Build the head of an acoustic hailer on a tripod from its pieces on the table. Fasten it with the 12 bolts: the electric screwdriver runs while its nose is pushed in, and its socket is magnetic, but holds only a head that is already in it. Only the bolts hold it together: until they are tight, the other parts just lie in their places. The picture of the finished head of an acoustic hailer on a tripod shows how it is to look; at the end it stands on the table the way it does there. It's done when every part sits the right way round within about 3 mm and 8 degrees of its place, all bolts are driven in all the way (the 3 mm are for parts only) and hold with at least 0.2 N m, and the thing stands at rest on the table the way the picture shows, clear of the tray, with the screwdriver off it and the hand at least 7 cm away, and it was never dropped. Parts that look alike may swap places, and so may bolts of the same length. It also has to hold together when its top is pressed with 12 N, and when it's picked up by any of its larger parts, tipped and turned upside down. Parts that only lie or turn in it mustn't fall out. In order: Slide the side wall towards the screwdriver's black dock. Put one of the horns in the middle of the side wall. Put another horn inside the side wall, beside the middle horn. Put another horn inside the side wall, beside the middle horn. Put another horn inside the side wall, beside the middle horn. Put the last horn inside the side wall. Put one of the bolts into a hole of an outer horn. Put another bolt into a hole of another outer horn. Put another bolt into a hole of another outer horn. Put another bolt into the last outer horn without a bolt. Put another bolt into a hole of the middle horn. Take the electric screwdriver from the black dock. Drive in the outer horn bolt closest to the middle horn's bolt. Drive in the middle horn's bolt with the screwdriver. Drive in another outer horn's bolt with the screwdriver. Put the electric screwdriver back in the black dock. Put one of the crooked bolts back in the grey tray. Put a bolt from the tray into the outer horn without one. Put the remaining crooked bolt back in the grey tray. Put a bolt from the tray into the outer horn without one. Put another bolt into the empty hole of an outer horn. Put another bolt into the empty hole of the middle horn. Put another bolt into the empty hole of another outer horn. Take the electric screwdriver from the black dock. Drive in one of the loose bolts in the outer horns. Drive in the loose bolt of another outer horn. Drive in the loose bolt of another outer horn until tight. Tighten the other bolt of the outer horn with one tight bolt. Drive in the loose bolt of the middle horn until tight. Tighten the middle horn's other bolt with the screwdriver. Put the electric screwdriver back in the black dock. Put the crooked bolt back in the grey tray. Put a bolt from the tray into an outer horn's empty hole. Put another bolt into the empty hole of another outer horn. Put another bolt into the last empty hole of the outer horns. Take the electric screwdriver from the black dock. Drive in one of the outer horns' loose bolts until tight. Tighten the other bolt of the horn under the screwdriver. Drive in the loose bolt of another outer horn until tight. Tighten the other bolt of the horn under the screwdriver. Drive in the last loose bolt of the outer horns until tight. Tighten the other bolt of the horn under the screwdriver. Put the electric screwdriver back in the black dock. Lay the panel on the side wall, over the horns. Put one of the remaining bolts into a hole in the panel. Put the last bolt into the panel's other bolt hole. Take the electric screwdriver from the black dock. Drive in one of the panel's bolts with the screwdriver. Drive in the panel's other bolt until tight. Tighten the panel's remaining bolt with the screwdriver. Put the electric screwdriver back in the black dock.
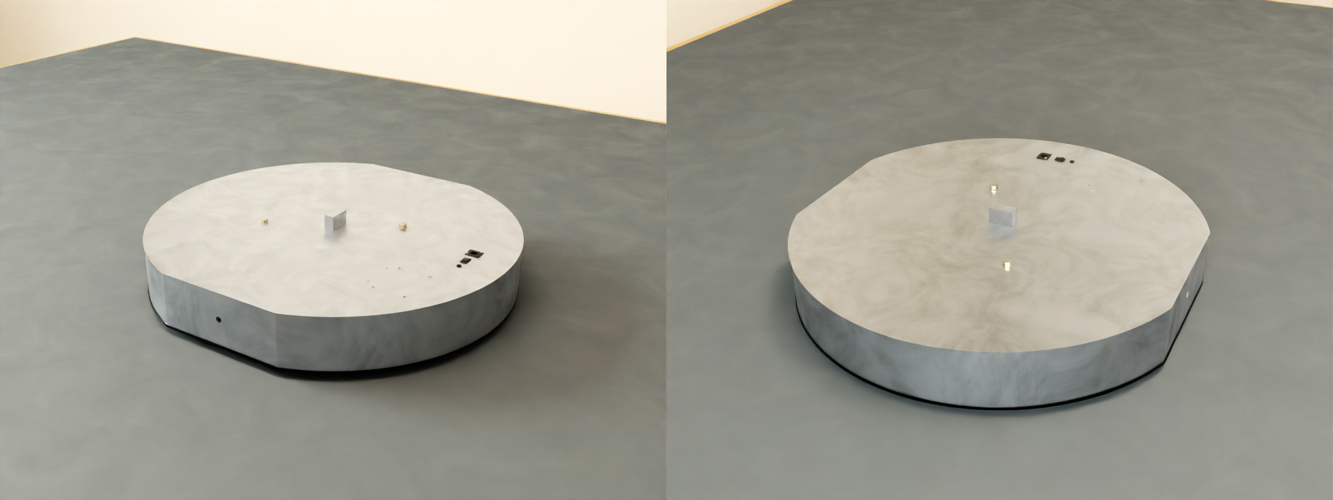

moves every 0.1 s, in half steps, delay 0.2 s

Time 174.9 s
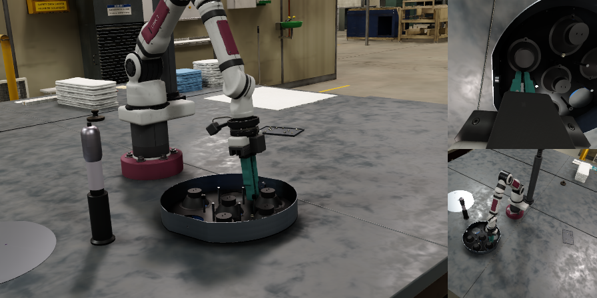C516 R510605522508599491437498422005

hold
hold
hold
hold
hold
R500504500
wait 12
R498504502
hold
hold
R498502502
hold
R498504502
R500504502
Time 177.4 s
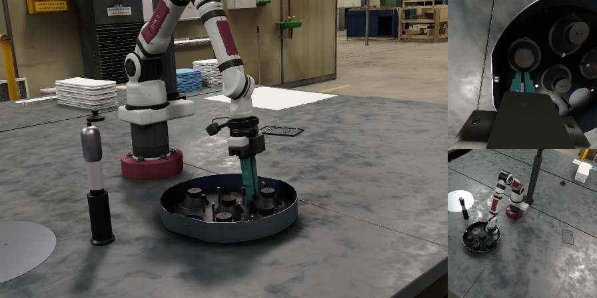C516 R510605522509599491437498422005

hold
R500504500
R502504500
hold
hold
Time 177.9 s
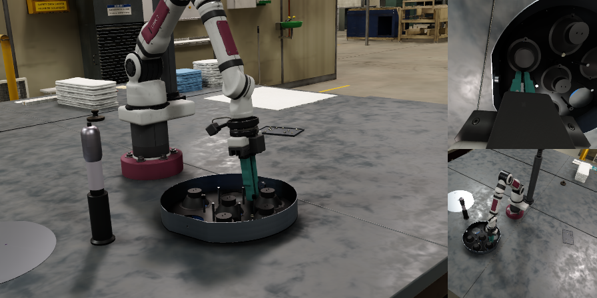C516 R510605522508599491437498422005

R500502500
hold
hold
R500504502
hold
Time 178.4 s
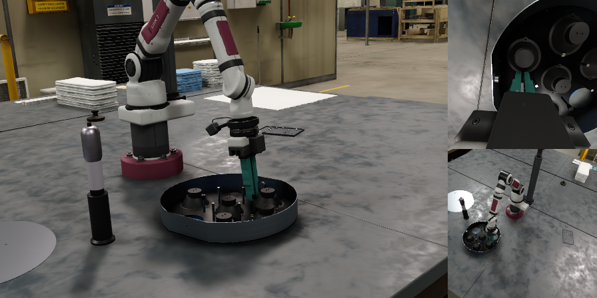C516 R510605522508599491437498422005

hold
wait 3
R500504502500500500515
R500504502500500500504
hold
hold
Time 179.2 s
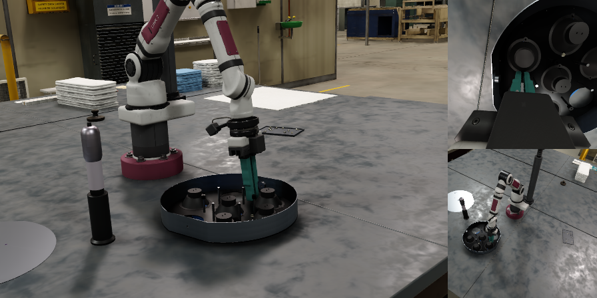C516 R510605522509599490437498422005

hold
hold
hold
hold
hold
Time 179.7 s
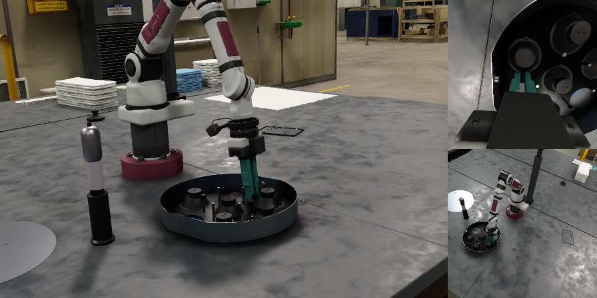C516 R510605523508599491437498422009

hold
hold
hold
hold
hold
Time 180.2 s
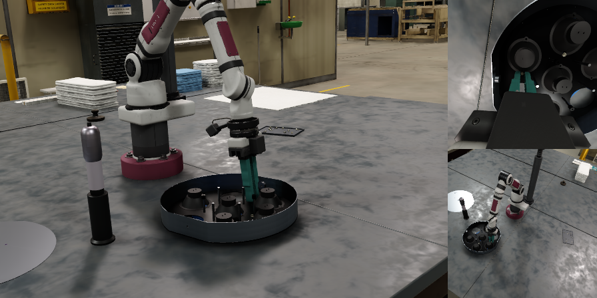C516 R510605523508599491437498422009

hold
hold
hold
hold
hold
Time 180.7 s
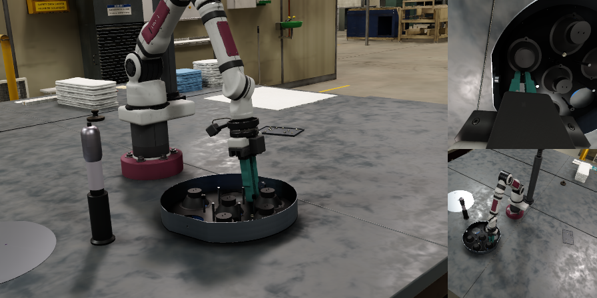C516 R510605523508599491437498422009

hold
hold
hold
R500488500
R500468500
R500448504502500500500
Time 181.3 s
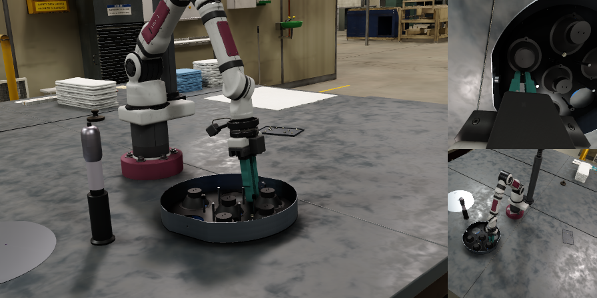C516 R510604523508599491437498422009

R501436514506502500500
R506442538510506497500
R516456573516512495500
R524474597520514493500
R526486607522514493500
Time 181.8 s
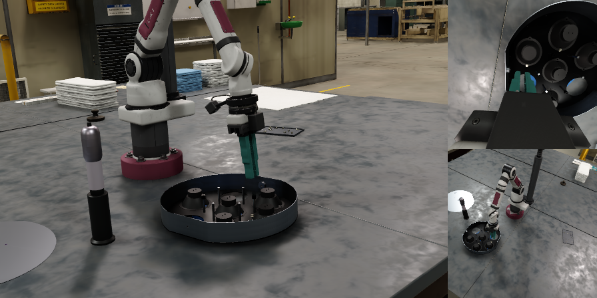C516 R511591530510599496434504425009

R527496611524514493500
R527500615526516494500
R527502615526516496500
R527504615528516498500
R525504613530516498500
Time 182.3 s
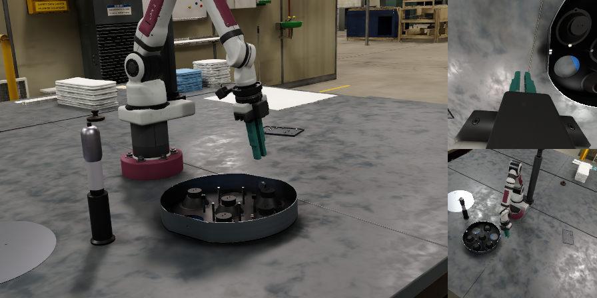C516 R518589558515598512425520437009

R523502613530516500500
R521502613530516504500
R519502611530516506500
R521504613531514508500
R523504613531514508500
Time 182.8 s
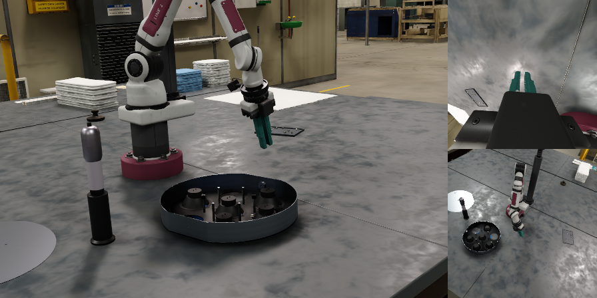C516 R524590586516593533416530454009

R525504615533514510500
R525502615533512512500
R525502613531512512500
R525502613529512514500
R525500611529512514505
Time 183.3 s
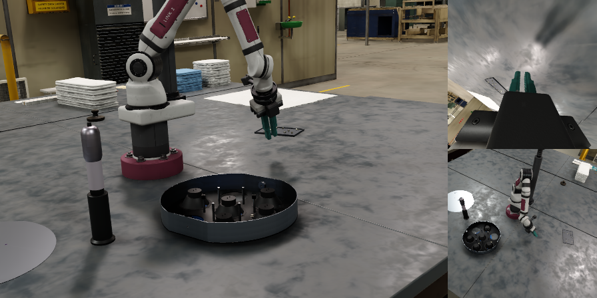C516 R530591615512584553409530472009

R523498611531510516500
R521500611529510516500
R521502613529508516497
R521502613529508516500
R519500611527508516500
